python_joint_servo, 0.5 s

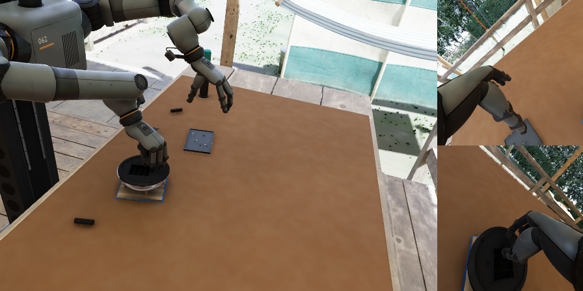R joints 84 69 -89 120 -128 72 -89, 504 -138 849, 0 -4 -100, 98 -21 1, 13, tips 16 27 124, 26 69 125, 6 43 74, -13 40 66. L joints 89 55 -72 93 -112 74 -119, 605 43 990, 0 0 -100, -100 0 0, 96, tips 17 13 122, 29 -106 123, 6 -107 125, -18 -107 121. Torso joints 576. Base. Camera 869 -894 1478, -19 81 -55, 95 29 10
right.servo_j([1.467, 1.199, -1.548, 2.091, -2.229, 1.260, -1.561])
right.gripper.move(0.013)
right.move_thumb(0.016, 0.027, 0.124)
right.move_index(0.026, 0.069, 0.125)
right.move_middle(0.006, 0.043, 0.074)
right.move_ring(-0.013, 0.040, 0.066)
left.servo_j([1.562, 0.951, -1.250, 1.628, -1.949, 1.297, -2.073])
left.gripper.move(0.096)
left.move_thumb(0.017, 0.013, 0.122)
left.move_index(0.029, -0.106, 0.123)
left.move_middle(0.006, -0.107, 0.125)
left.move_ring(-0.018, -0.107, 0.121)
torso.move(0.576)
base.move(0.000, 0.000, 0.000)

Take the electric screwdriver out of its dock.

right.servo_j([1.498, 1.272, -1.524, 2.102, -2.162, 1.251, -1.634])
right.move_thumb(0.017, 0.026, 0.124)
right.move_index(0.026, 0.066, 0.125)
right.move_middle(0.006, 0.044, 0.075)
